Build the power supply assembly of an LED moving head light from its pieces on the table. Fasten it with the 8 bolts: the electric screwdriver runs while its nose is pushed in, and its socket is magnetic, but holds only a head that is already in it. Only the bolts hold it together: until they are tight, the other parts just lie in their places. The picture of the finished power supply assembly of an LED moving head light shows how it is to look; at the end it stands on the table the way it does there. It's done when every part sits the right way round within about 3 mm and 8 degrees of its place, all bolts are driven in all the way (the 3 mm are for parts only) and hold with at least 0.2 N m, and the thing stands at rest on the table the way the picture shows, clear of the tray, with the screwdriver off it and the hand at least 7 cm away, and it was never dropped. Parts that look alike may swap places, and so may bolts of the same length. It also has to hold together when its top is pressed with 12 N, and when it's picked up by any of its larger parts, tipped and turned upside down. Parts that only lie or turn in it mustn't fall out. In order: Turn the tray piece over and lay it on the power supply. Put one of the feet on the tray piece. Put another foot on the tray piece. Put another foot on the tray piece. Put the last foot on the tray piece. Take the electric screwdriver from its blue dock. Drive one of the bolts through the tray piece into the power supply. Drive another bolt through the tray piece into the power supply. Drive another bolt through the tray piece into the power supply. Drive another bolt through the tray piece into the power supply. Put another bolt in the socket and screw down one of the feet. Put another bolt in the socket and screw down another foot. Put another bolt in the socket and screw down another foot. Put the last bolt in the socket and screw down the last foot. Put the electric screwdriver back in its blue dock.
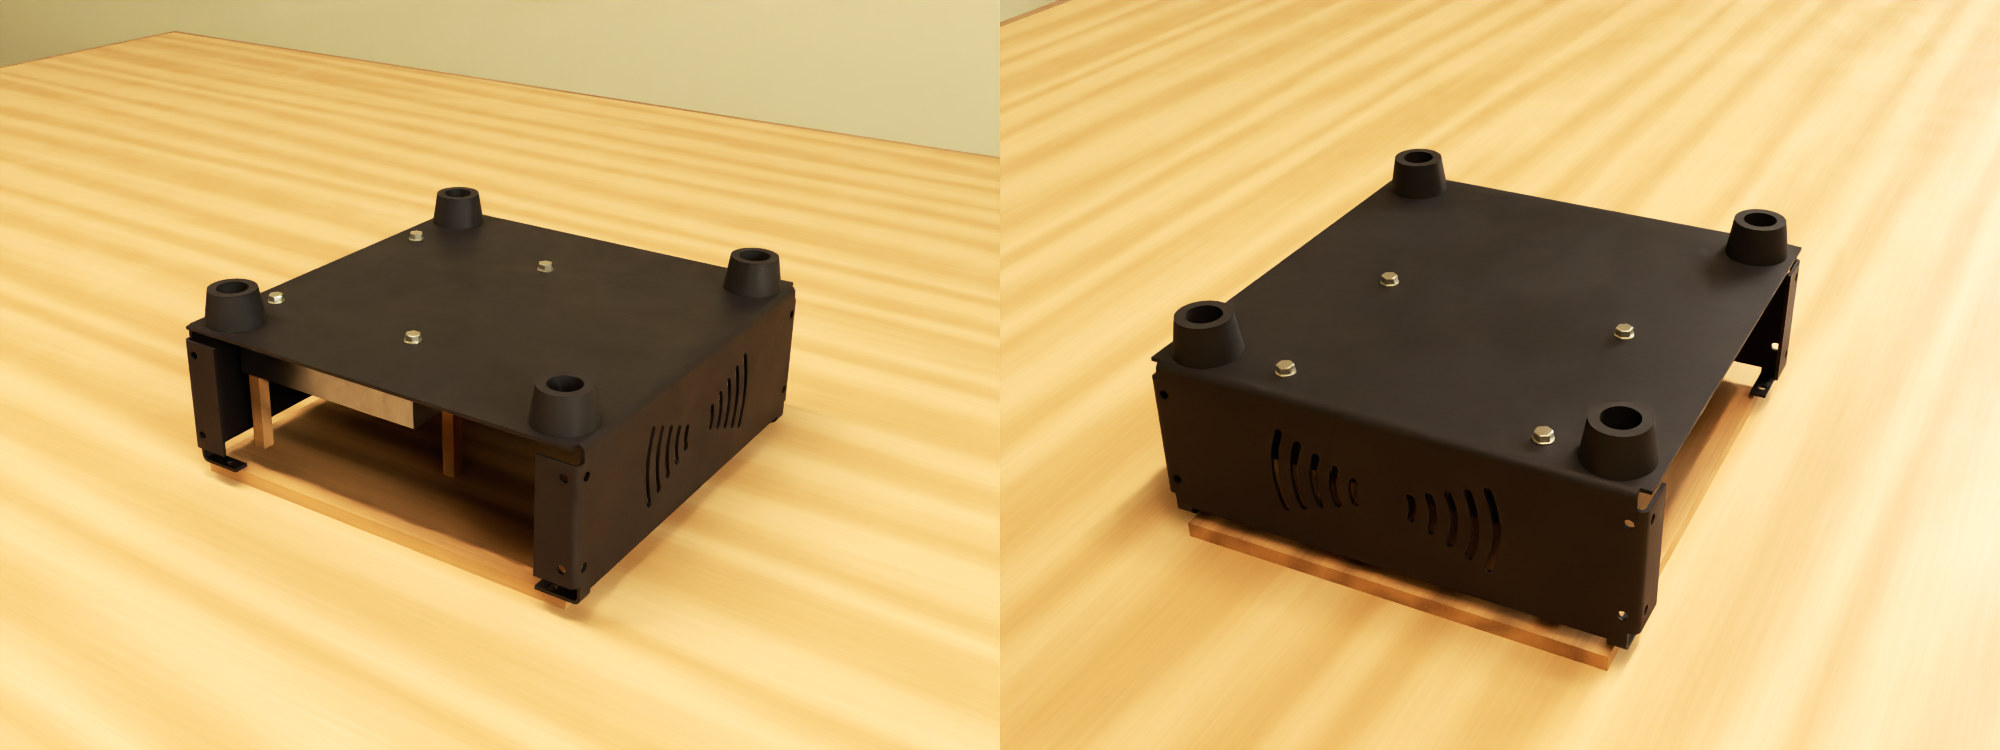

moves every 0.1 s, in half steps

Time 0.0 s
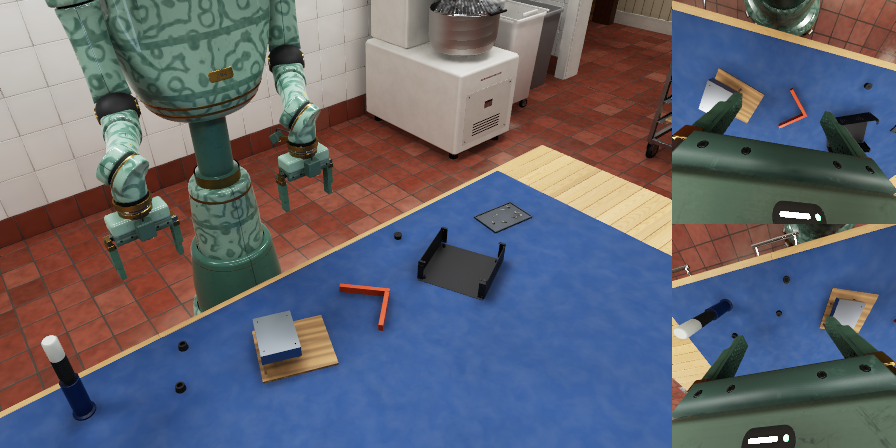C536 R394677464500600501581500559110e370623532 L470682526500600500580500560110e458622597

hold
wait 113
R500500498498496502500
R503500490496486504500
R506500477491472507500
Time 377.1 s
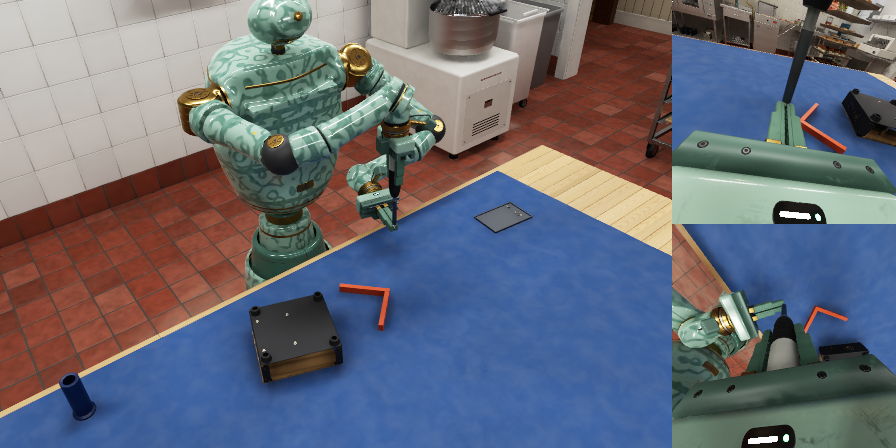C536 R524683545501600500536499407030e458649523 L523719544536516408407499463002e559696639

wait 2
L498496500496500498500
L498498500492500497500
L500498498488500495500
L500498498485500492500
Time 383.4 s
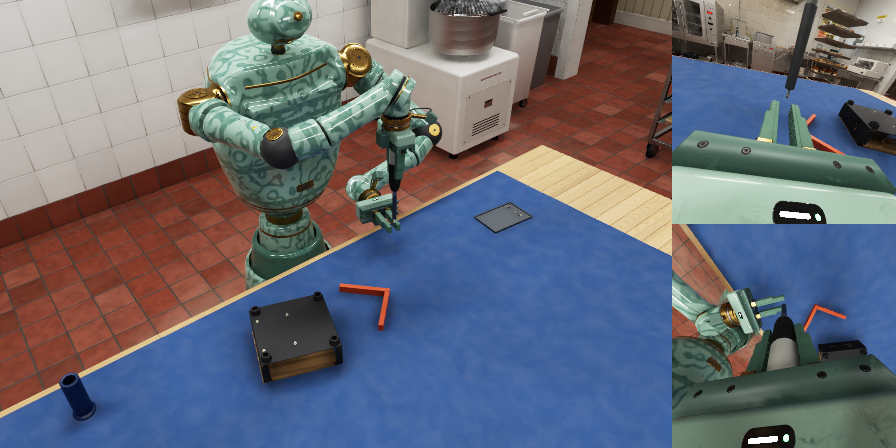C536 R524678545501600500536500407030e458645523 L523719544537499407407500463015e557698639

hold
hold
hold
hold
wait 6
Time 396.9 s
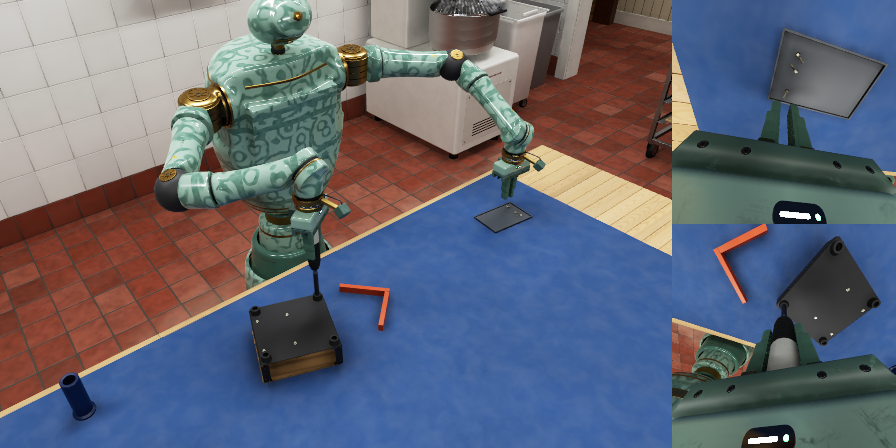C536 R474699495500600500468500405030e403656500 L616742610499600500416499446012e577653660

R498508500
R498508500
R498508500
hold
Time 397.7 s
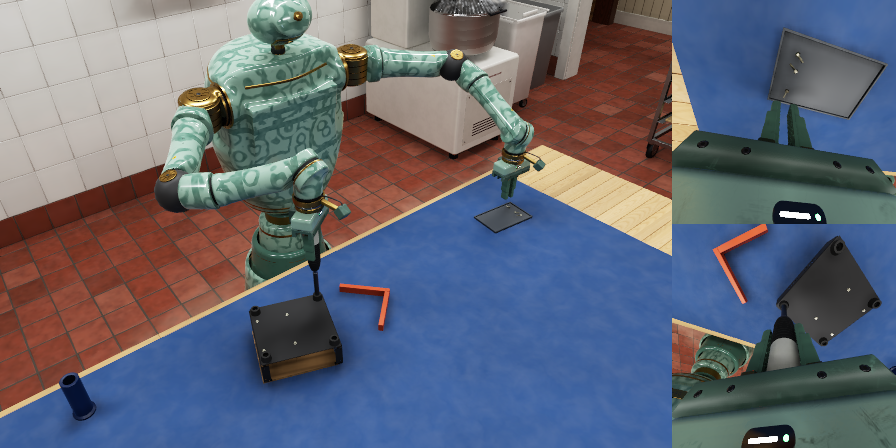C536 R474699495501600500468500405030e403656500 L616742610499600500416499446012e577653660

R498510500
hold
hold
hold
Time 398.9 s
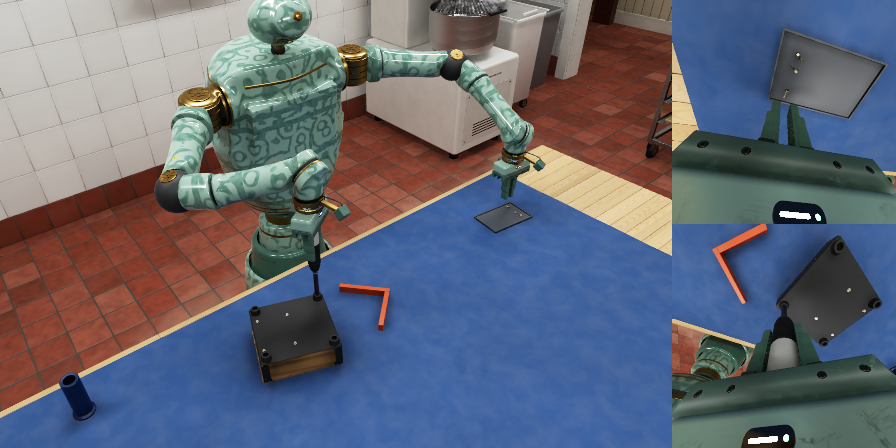C536 R474700495501600500468500405030e402657500 L616742610499600500416499446012e577653660

R498510500
hold
hold
hold
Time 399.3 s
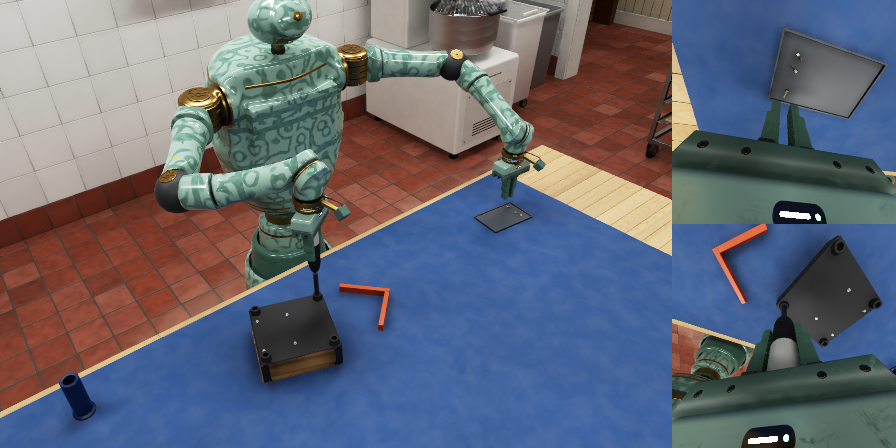C536 R474700495501600500468500405030e402657500 L616742610499600500416499446012e577653660

R500510500
hold
R498510500
hold
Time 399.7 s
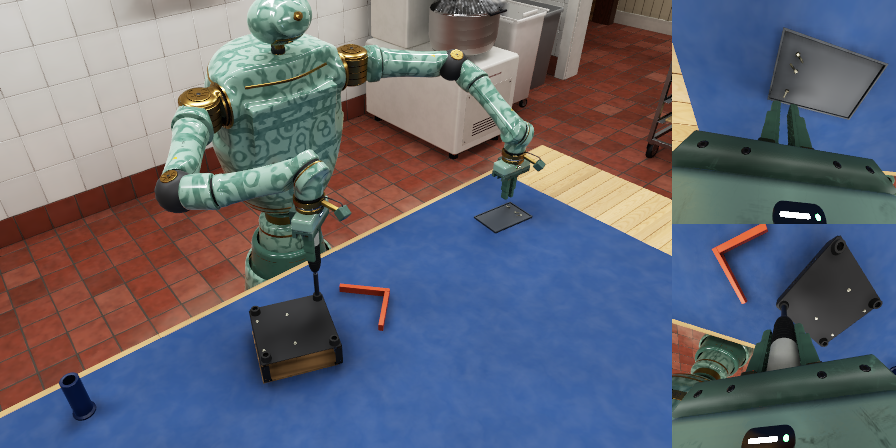C536 R474700495500600500468500405030e403657500 L616742610499600500416499446012e577653660

hold
hold
hold
R498510500
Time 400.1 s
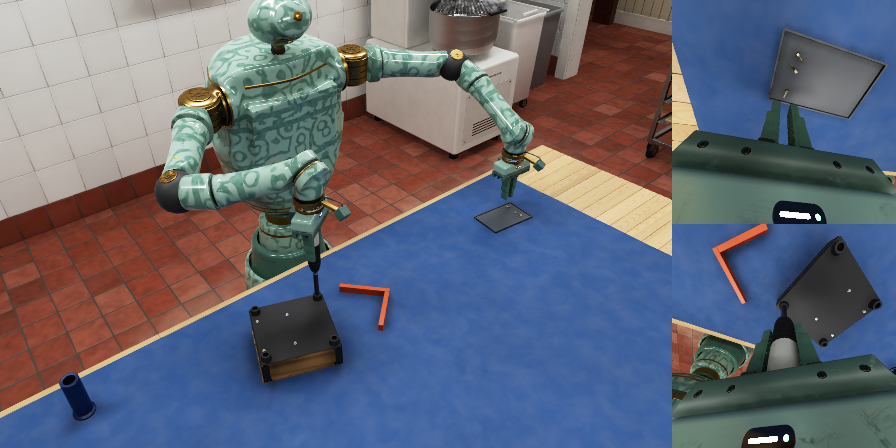C536 R474700495501600500468500405030e402657500 L616742610499600500416499446012e577653660

hold
hold
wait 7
Re496492498
hold
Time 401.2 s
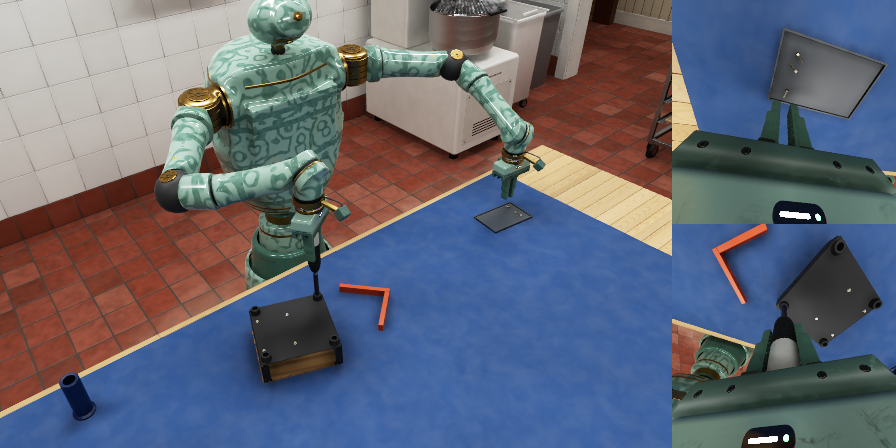C536 R474700495501600500468500405030e402656500 L616742610499600500416499446012e577653660

hold
hold
hold
hold
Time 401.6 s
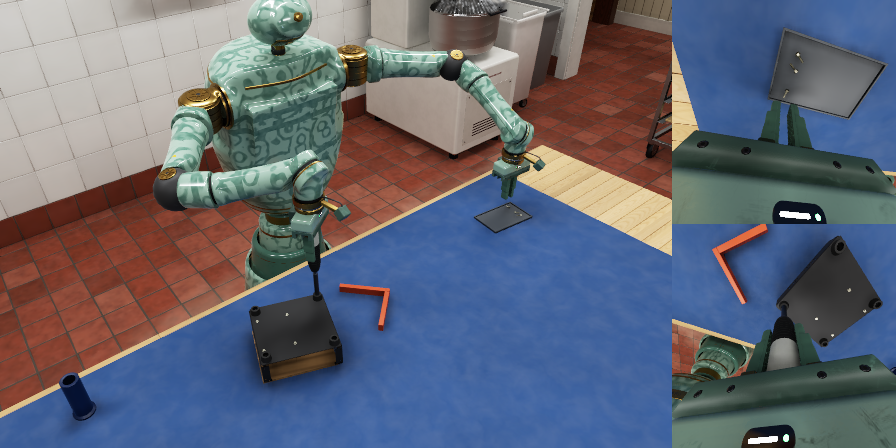C536 R474700495501600500468500405030e402655500 L616742610499600500416499446012e577653660

hold
hold
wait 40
L500500498
L500502496500502500500
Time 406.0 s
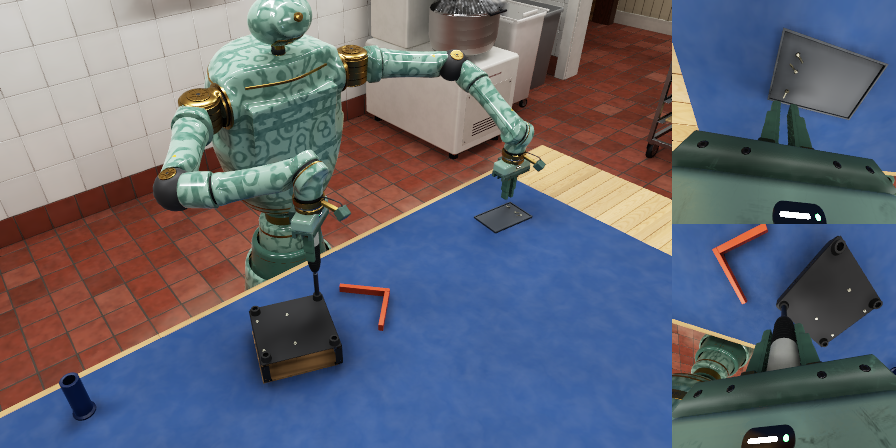C536 R474700495501600500468500405030e402655500 L616742609499600500415499447012e577653660

L501504494
L501508492500506500500
L503514490500510500500
L505518486500512500500
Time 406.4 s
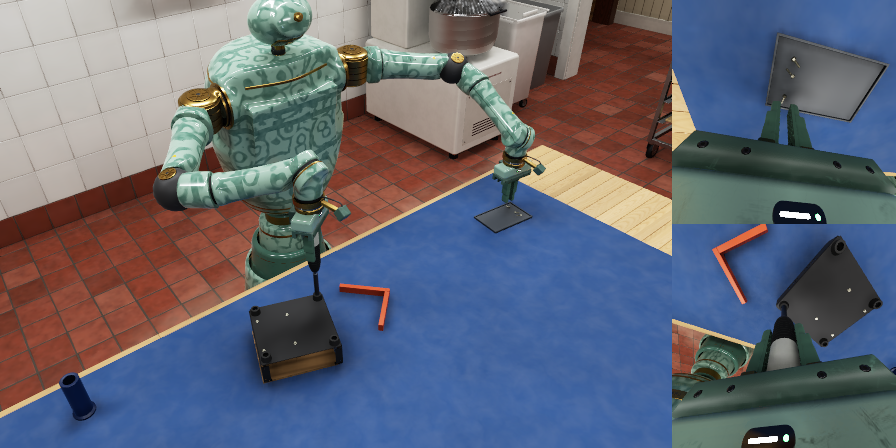C536 R474700495501600500468500405030e402655500 L617744608499600500413499451012e577655658

L508520483500514500500
L508524485500514500500
L505524488500510500500
L503520494
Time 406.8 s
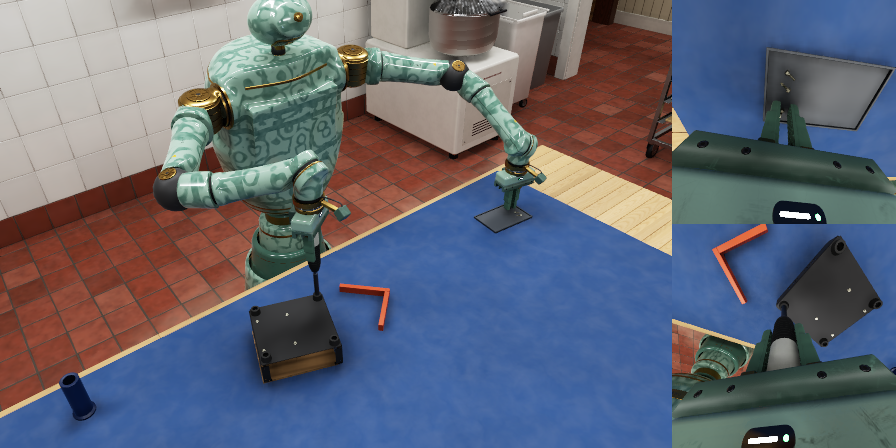C536 R474700495501600500468500405030e402655500 L618749605499600500409499459012e577658652

L502512498e496514498
hold
L500502500500500500488
hold
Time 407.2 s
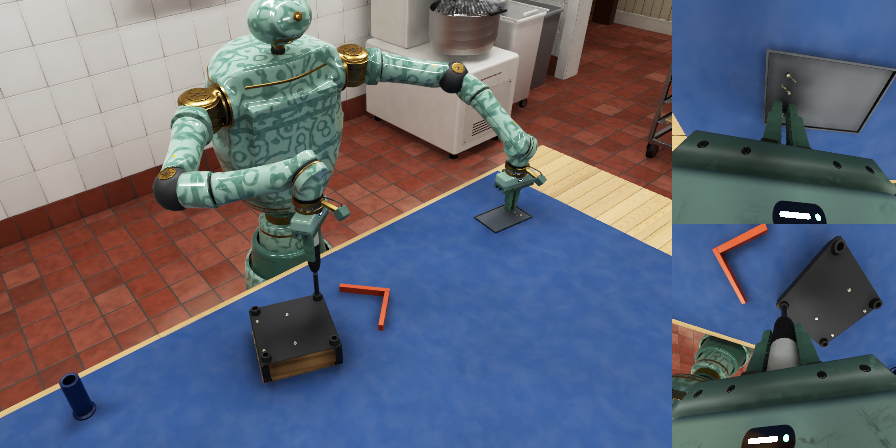C536 R474700495501600500468500405030e402655500 L618750605499600500409499459006e576660652

hold
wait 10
L500502496
L503500494
L505500490e499510494
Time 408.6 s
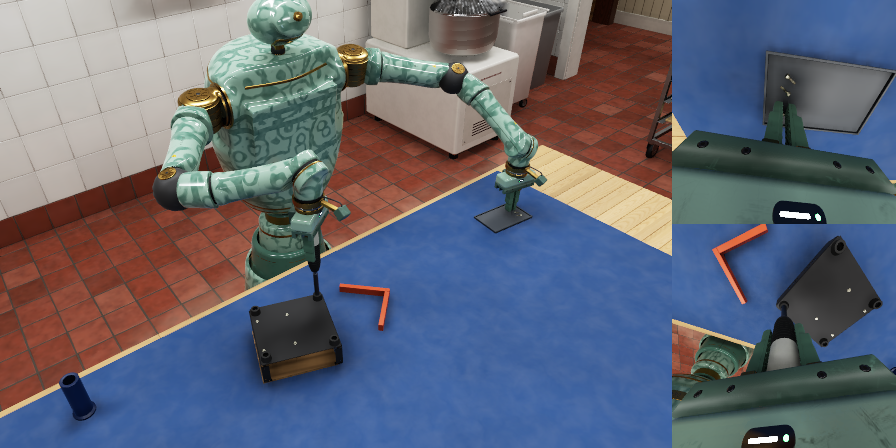C536 R474700495501600500468500405030e402655500 L619750604499600500409499459006e576660651

L507500491500500500515
L505498494500500498505
hold
L500500498500500500500
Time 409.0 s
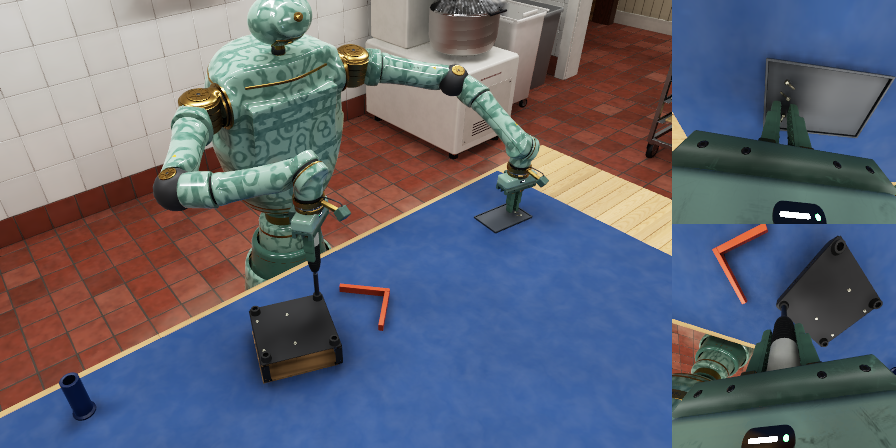C536 R474700495501600500468500405030e402655500 L620750603499600500409499459011e576661650

hold
L498496500
L500494500
L500488500
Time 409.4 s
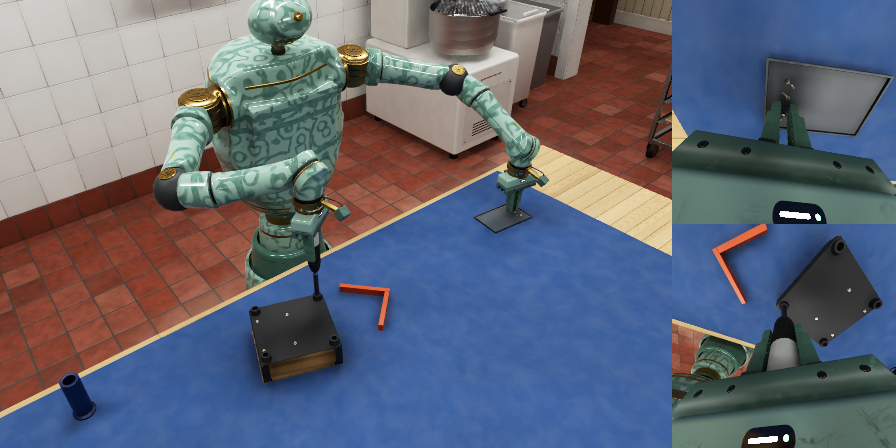C536 R474700495501600500468500405030e402655500 L620749603499600500409499459011e576661650

L498482502
L495478508
L495476514
L492476515
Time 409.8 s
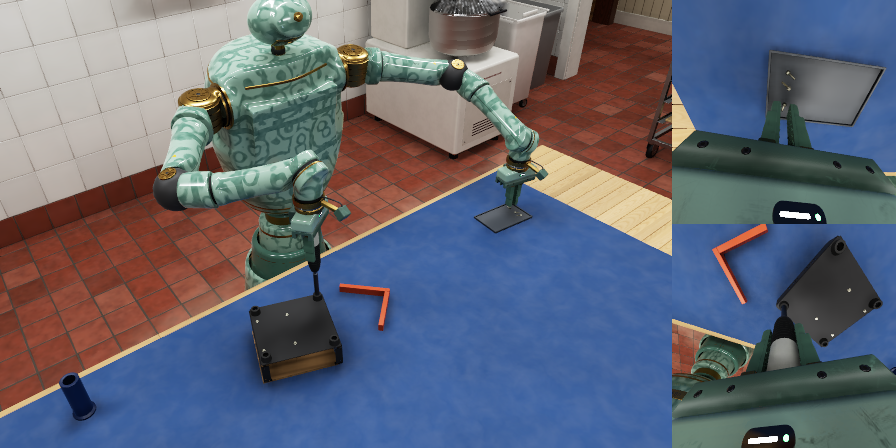C536 R474700495501600500468500405030e402655500 L619744605499600500409499459011e577659654

L492480515
L495488512
L497492506
hold
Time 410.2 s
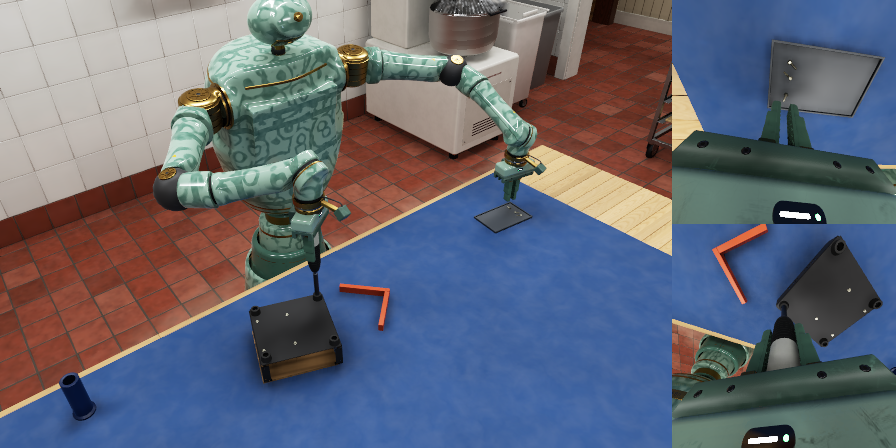C536 R474700495501600500468500405030e402655500 L618742607499600500409499459011e576657658

L500498502
hold
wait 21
L498500498
L500502496
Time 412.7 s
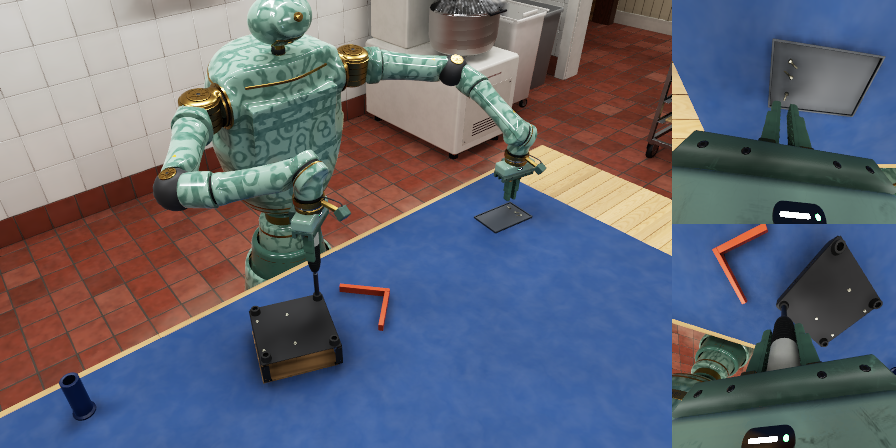C536 R474700495501600500468500405030e402655500 L618742608499600500409499459011e576657658

L501506494
L503512490
L503520486
L504528484
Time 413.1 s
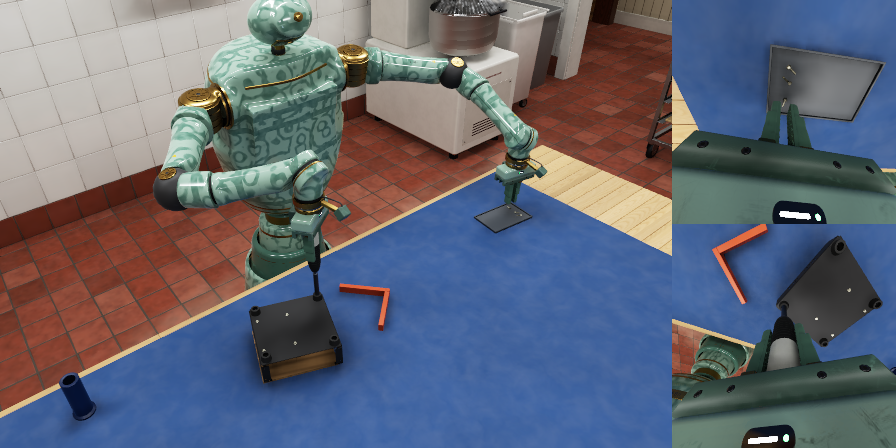C536 R474700495501600500468500405030e402655500 L618745606499600500409499459011e577658655

L504530484
L503524488
L501516494
L500508500
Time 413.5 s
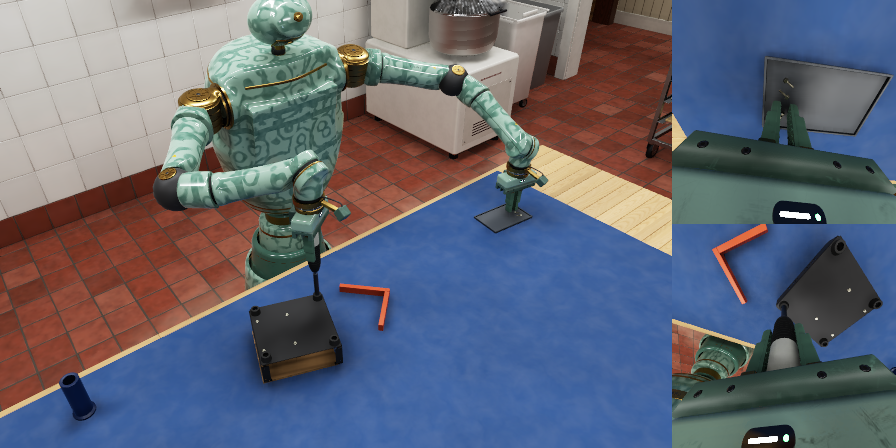C536 R474700495501600500468500405030e402655500 L619750603499600500409499459011e576662651

hold
hold
L500502500500500500489
hold
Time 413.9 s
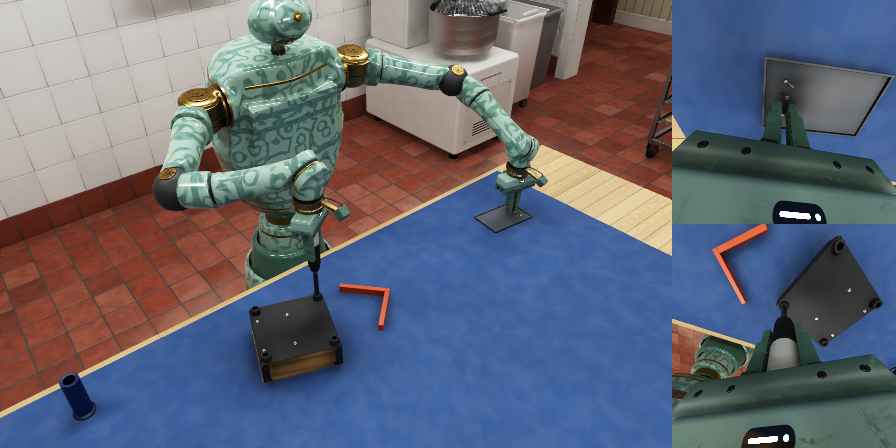C536 R474700495501600500468500405030e402655500 L619750603499600500409499459006e576662651

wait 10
L498502500
L496502498
L492502495
L489500493
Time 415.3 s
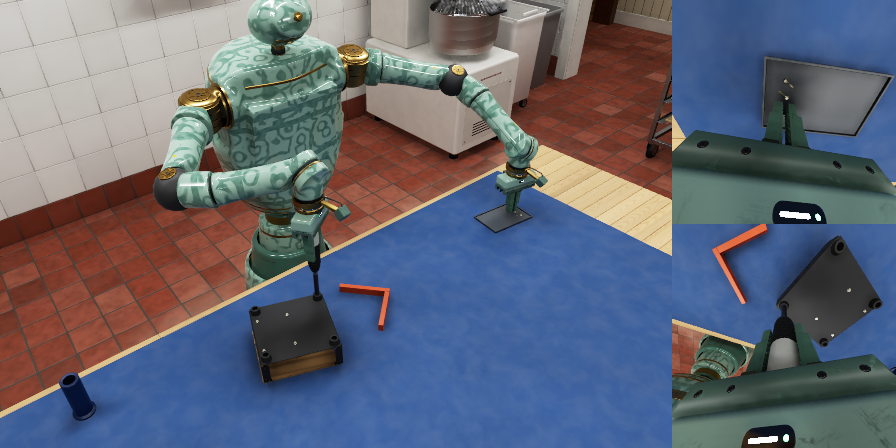C536 R474700495501600500468500405030e402655500 L618750603499600500409499459006e576662651

L487500491
L485500488
L483498486
L483498486
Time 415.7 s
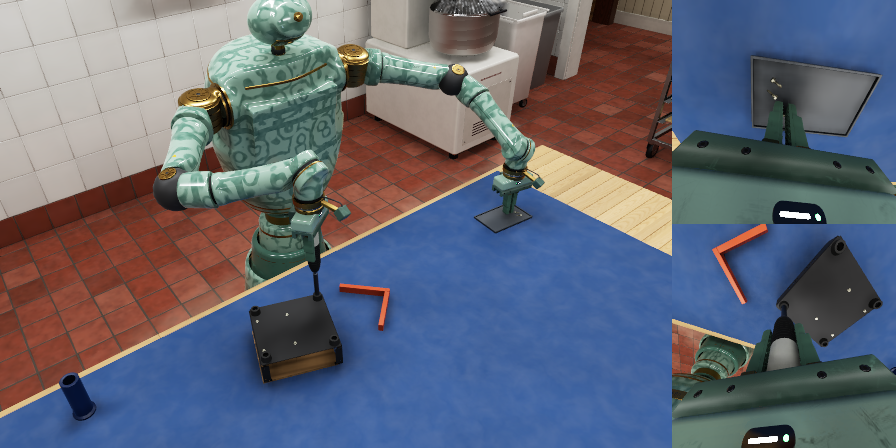C536 R474700495501600500468500405030e402655500 L616750601499600500409499459006e576661651

L485498490
L489500493
L492500495
L494500495500500500514
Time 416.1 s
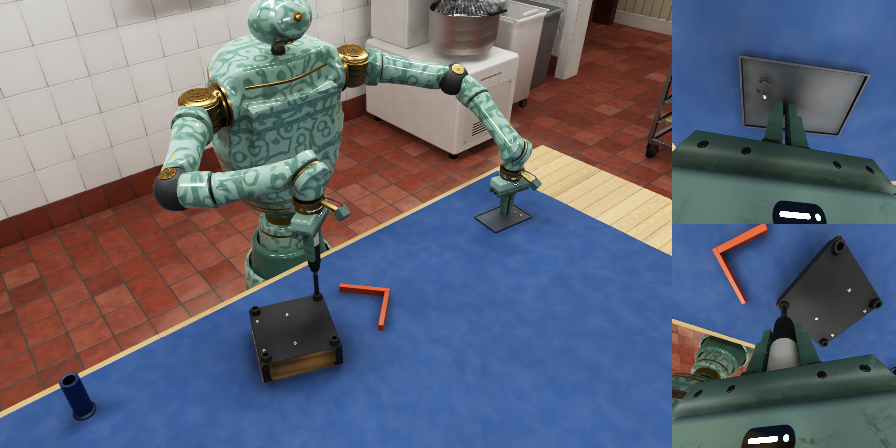C536 R474700495501600500468500405030e402655500 L613750599499600500409499459006e576661651

L498498498500500500505
hold
hold
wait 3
L500498498
